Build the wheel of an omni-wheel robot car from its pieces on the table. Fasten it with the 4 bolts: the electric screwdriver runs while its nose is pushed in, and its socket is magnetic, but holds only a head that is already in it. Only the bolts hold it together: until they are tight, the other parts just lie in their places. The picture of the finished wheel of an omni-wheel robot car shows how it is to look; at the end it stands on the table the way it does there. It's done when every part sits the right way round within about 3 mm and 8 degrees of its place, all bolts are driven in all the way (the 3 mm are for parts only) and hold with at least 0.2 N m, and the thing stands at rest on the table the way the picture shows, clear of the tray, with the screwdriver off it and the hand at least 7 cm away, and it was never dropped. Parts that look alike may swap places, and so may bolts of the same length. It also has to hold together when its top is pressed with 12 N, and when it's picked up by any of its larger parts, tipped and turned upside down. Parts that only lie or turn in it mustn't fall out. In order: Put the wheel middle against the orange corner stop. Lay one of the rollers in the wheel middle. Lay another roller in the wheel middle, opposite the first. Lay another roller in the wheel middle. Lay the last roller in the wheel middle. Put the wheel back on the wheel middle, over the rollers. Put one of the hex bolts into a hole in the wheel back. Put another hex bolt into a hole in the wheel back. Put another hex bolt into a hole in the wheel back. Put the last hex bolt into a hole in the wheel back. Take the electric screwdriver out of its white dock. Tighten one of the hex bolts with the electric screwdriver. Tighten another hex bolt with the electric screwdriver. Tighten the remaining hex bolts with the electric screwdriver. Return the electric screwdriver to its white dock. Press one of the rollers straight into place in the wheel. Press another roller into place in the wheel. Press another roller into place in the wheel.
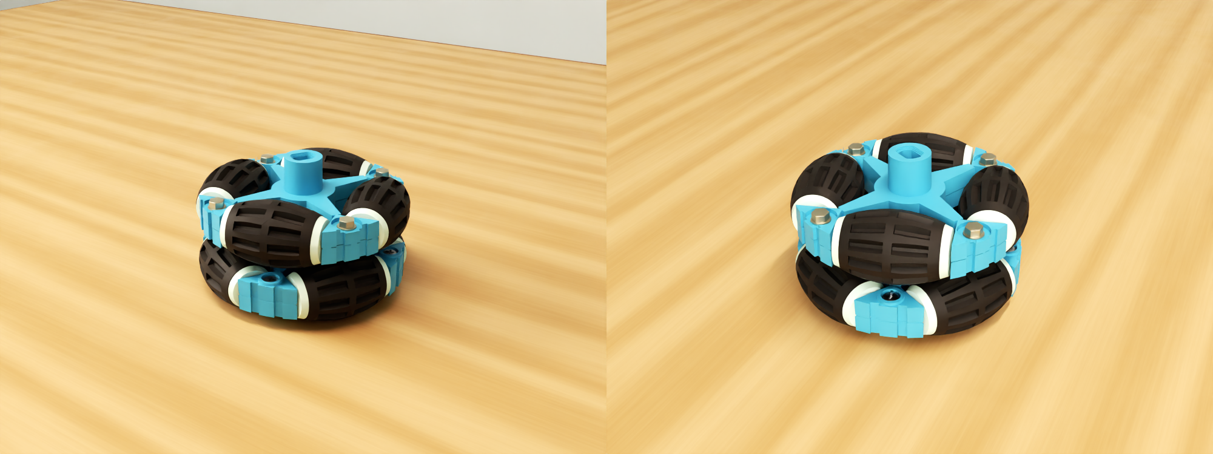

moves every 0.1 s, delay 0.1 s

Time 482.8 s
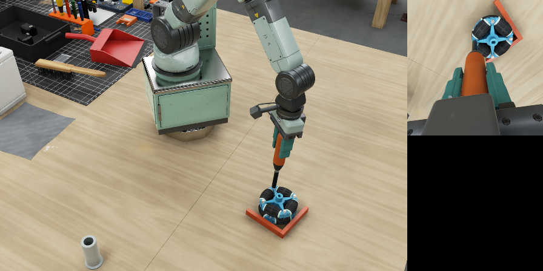C541 R551722482496600499529500404033e515606526

hold
R499504500
hold
hold
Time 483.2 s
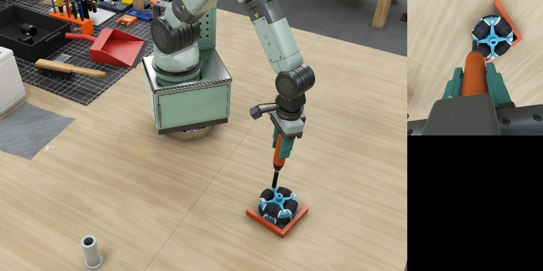C541 R551722482496600499529500404033e515606526

R499503500500501500500
R499504500
hold
hold
